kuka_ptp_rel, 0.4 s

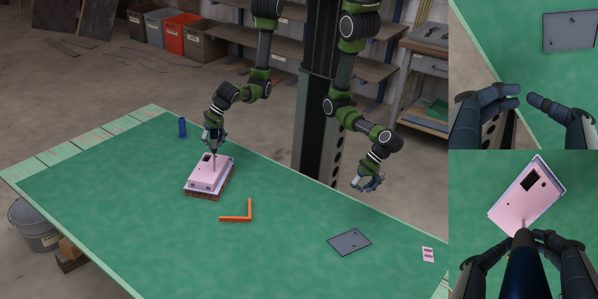R joints -16 4 112 -20 -80 -153, 525 -139 235, 0 -2 -100, -97 25 -1, 26, tips 0 -22 145, 12 21 146, -12 21 146. L joints 65 -15 113 41 -99 92, 265 440 133, 0 -1 -100, 87 -50 0, 8, tips 0 13 130, 12 -12 131, -12 -12 131. Torso joints 734. Base. Camera 1633 961 1231, -61 -57 -55, -68 73 -1

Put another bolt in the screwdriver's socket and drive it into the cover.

R: GRIP(10.7)
L: GRIP(8.6)
